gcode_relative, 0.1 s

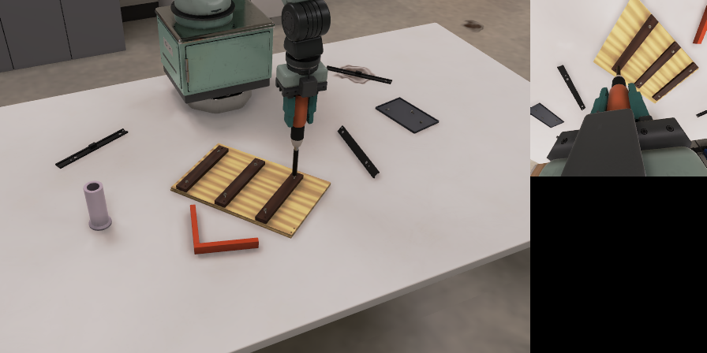R 448 20 188, -1 0 -100, -11 -99 0, 35. Camera 1382 -508 884, -70 34 -63, 42 91 2

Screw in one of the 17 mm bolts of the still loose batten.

G91 G1 X-0.3 Y-0.4 Z-1.1 A0.0 B0.0 C0.0 S0.0
